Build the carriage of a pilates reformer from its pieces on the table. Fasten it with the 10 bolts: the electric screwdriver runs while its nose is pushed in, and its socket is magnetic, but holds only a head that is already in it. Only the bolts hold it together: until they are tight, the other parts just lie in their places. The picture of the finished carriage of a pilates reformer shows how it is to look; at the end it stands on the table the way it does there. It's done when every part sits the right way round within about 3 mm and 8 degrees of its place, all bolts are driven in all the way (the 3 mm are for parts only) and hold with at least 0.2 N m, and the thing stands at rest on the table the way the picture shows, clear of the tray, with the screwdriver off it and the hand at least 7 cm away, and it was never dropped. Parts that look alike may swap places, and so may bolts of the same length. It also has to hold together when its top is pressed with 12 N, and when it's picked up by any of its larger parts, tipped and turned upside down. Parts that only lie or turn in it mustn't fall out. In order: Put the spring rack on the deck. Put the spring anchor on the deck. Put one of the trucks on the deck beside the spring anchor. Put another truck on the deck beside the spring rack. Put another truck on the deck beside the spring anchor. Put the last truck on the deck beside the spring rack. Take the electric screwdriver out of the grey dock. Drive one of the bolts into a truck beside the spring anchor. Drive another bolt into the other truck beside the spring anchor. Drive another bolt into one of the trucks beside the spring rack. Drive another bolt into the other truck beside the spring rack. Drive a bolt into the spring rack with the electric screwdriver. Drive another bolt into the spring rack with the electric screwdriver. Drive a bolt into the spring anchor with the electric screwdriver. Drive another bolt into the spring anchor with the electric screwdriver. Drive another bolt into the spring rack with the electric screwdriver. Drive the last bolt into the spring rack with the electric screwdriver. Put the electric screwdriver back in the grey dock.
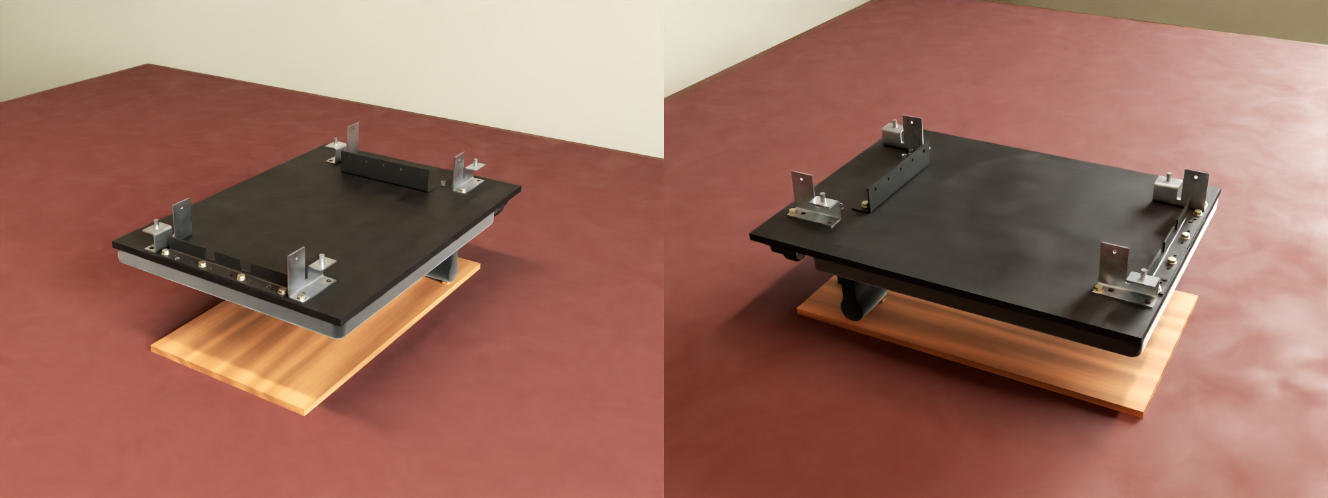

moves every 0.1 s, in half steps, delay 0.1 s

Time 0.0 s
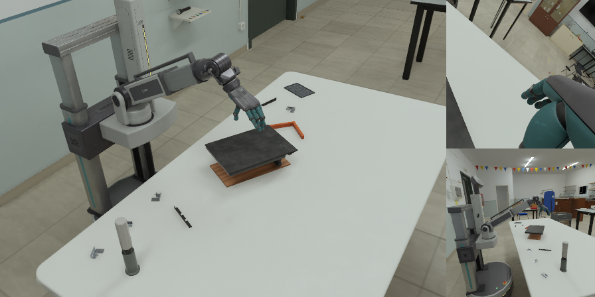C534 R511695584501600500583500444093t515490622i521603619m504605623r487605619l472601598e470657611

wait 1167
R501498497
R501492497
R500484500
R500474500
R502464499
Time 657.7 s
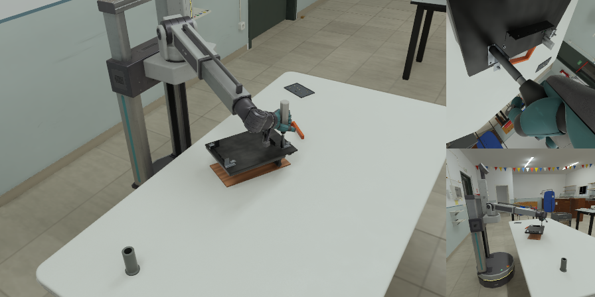C534 R560720615598518511482542589000t536565602i519531574m506529574r492526570l480527569e505692608

Rr500503483
R499506498i501499489m500500498
hold
R499508498
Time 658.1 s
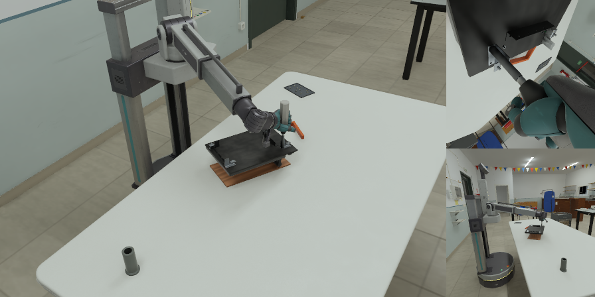C534 R560720615598518511482542589000t536565602i519531574m506529574r492526570l479527569e505692608

Rt497506497
Rm500499498
hold
hold
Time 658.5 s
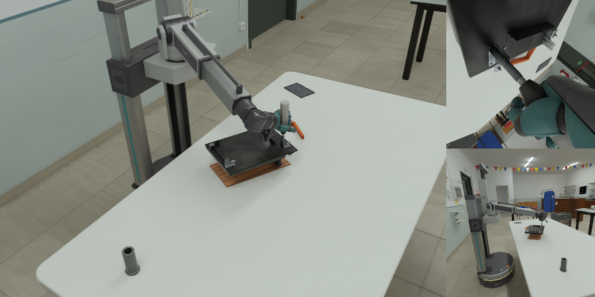C534 R560721615598518511482542589000t536565602i519531574m506529574r492526570l479527569e505693608

hold
R499506498
Rl504501482
R499506498
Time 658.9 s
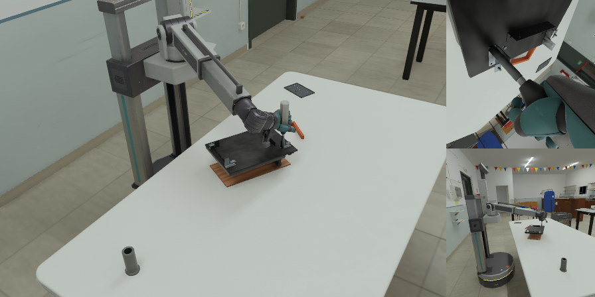C534 R560721615598518511482542589000t536565602i519531574m506529574r492526570l479527569e505693608

R499508498
Rm500500497
hold
R499506498
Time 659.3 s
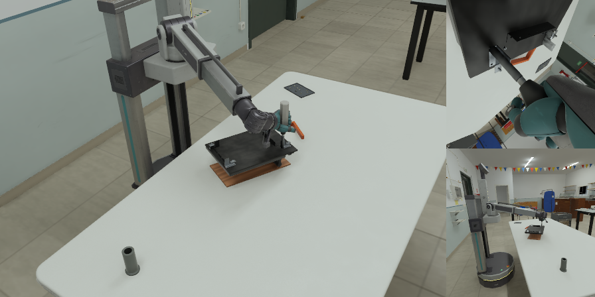C534 R560721615598518511482542589000t536565602i519531574m506529574r492526569l480527569e506693608

Rt498507496
hold
Rl503500483
R499508498
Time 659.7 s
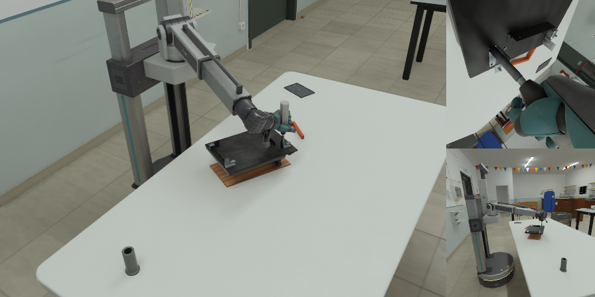C534 R560721615598518511482542589000t536565602i519531574m506529574r492526569l480527569e506693608

hold
Rm500500498
R499506498
hold
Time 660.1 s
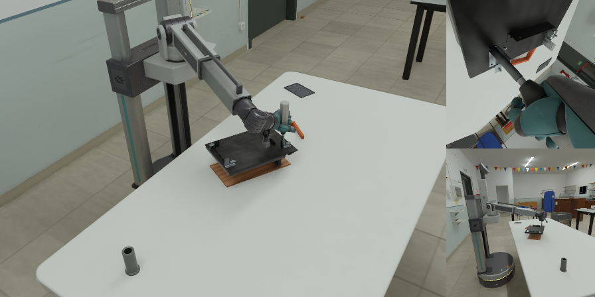C534 R560721615598518511482542589000t536565602i519531574m505529574r492526569l479527569e506693608

hold
hold
hold
hold
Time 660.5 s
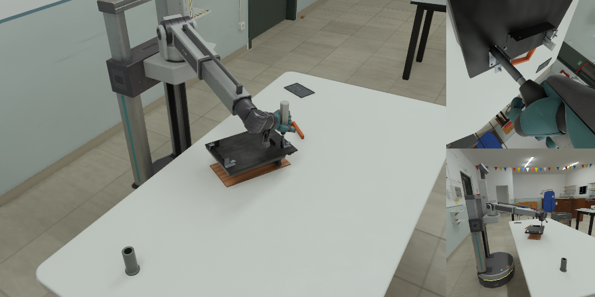C534 R560721615598518511482542589000t536565602i519531574m505529574r492526570l479527569e506693608

Ri500499489
hold
hold
hold
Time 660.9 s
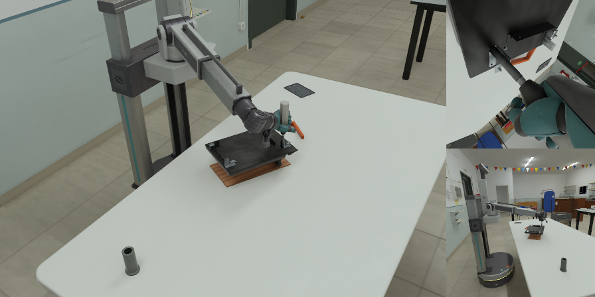C534 R560721615598518511482542589000t536565602i519531574m505529574r492526570l479527569e506693608

hold
Rt498507495
Ri501499489
hold
hold
hold
hold
hold
hold
Rt498506497
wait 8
R499502498
R499500498
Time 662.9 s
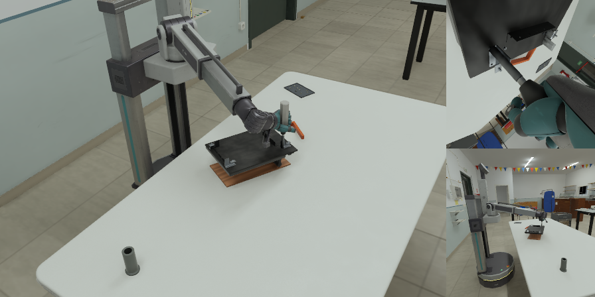C534 R560721615598518511482542589000t536565602i519531574m505529574r492526569l479527569e506693608

R499498498
R499496498l503501483
R499494498l503500484
R499494498
